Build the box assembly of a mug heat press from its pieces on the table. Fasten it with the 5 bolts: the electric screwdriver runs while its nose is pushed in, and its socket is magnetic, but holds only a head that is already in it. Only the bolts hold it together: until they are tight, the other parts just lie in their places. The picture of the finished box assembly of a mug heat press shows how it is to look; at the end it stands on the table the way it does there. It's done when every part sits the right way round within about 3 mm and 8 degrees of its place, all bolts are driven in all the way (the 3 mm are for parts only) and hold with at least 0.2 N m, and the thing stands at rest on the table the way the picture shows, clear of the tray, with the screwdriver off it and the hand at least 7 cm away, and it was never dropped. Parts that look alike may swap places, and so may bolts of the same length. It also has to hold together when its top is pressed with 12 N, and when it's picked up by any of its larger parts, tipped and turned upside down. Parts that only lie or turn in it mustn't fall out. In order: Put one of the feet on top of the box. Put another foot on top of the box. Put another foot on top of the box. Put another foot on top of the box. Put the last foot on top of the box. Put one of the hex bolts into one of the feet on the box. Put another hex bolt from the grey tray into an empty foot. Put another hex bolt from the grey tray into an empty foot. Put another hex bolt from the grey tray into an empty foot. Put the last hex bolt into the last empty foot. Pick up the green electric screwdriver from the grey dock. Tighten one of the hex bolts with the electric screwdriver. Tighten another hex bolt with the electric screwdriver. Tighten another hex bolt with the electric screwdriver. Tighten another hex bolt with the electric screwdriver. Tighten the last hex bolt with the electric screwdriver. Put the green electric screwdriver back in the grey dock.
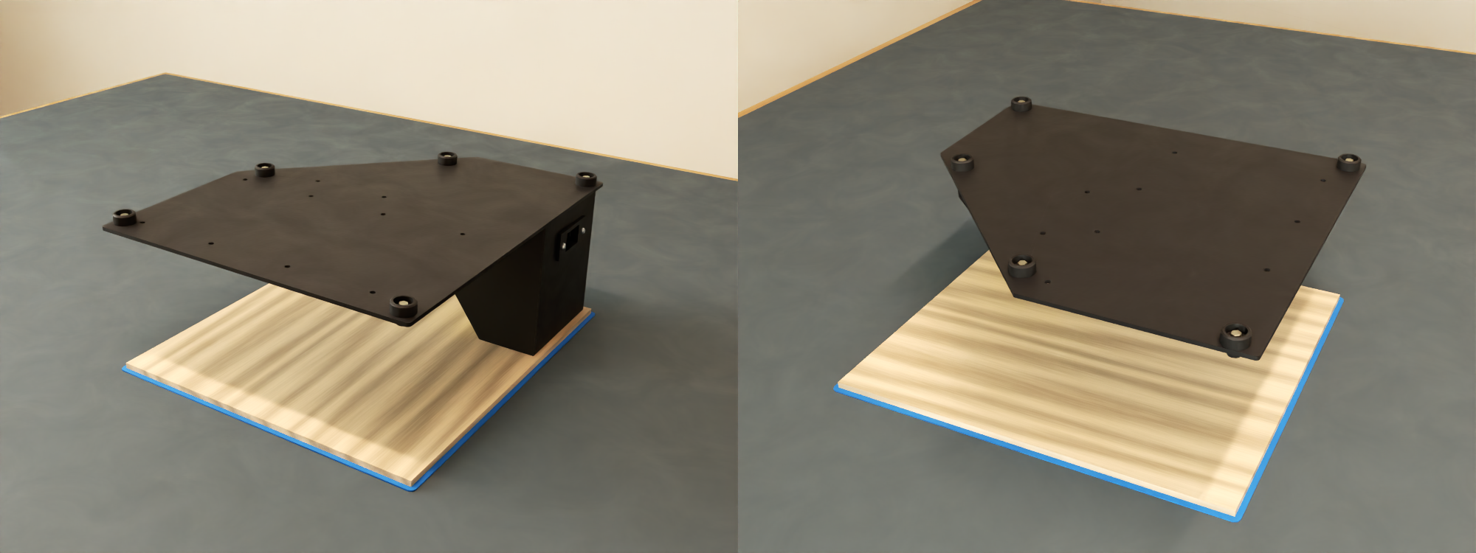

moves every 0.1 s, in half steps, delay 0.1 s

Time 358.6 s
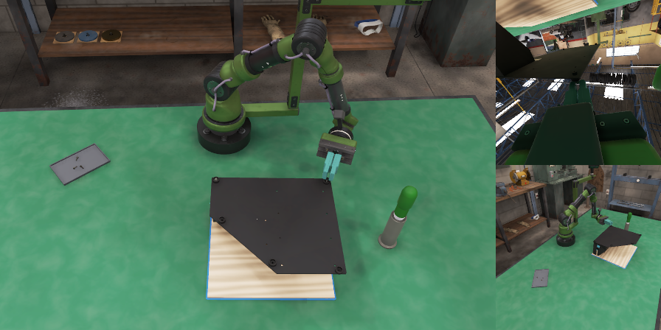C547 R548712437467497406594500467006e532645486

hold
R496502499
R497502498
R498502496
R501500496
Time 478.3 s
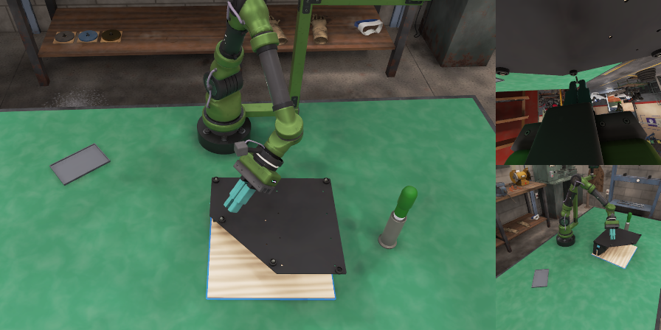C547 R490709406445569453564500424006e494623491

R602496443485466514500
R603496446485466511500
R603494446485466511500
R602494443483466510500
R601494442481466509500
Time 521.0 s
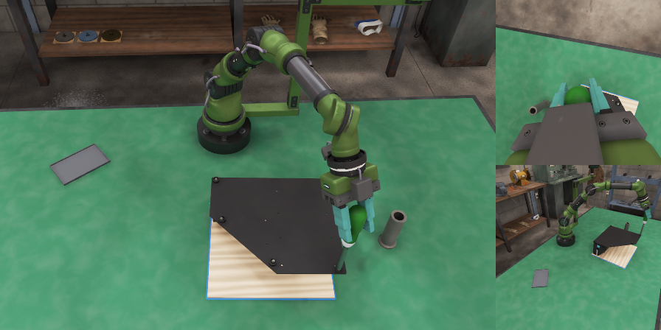C547 R549678371523586455411500455041e506637468

R500502500
R498502499
R498502499
R498502499
R501502498
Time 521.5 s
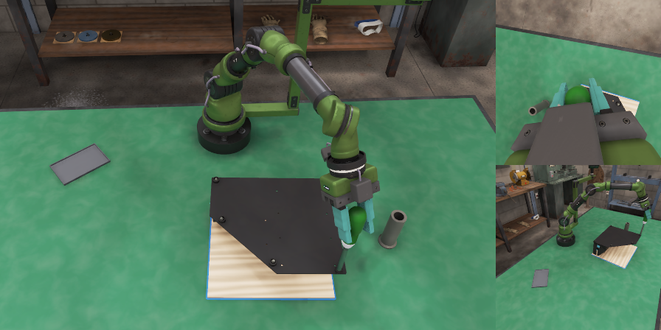C547 R549679371523586455411501455041e505637468

hold
R502502501
R500500503
R499500504
R497500500
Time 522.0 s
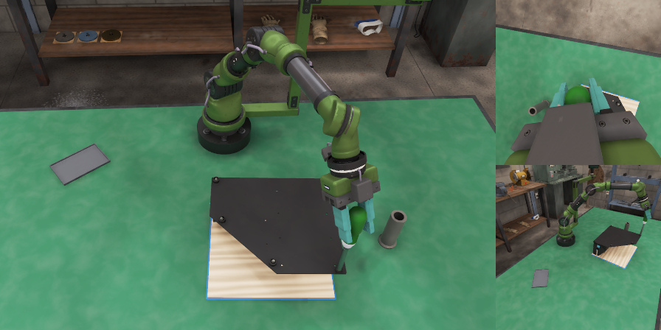C547 R549679371523586455411500455041e506637468

hold
R498498496
hold
R501500498
R504500501
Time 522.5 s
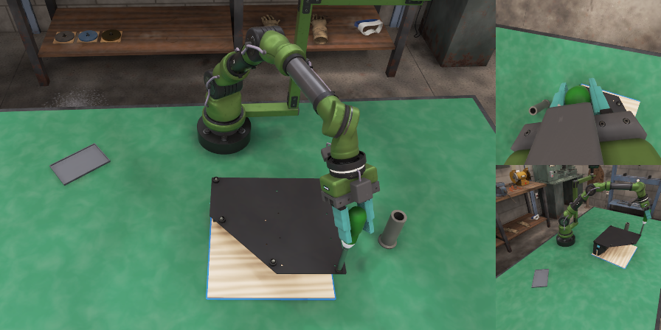C547 R549679371523587456411501455041e505637467

R505500503
R502500504
R499500504
R496500502
R497500500
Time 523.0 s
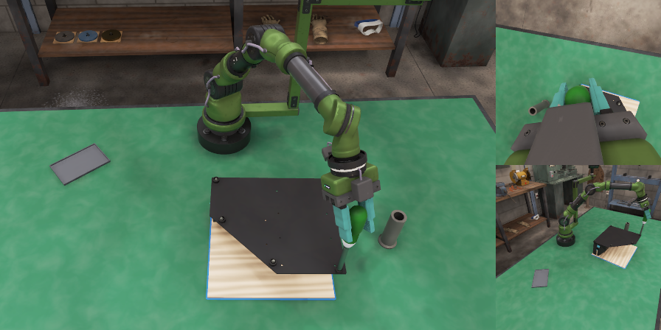C547 R549679372523586455411500455041e506636469

R497500498
R500500497
R502500497
R503500500
R503500502
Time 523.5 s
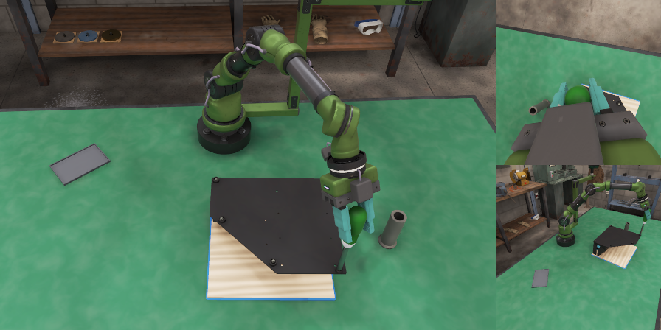C547 R549679371523587456411501455041e506637468

R500500503
R499500502
hold
hold
hold
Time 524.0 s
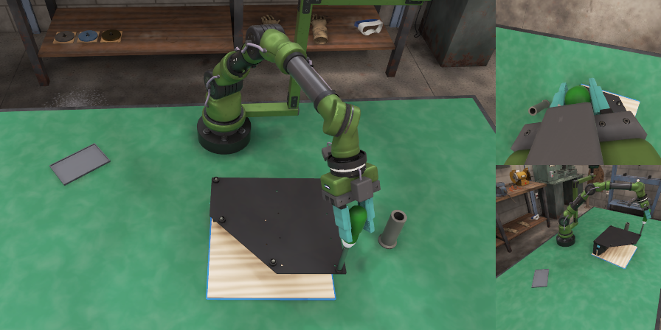C547 R549679371523586455411500455041e506637468

hold
hold
hold
Re486500492
hold
hold
hold
R500500500
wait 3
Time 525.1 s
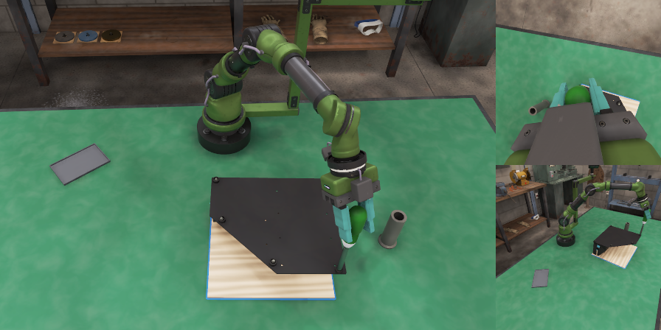C547 R549679371523586455411500455041e504636467

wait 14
R500506500
R500510500
R500512500
R500512500
R500514500
hold
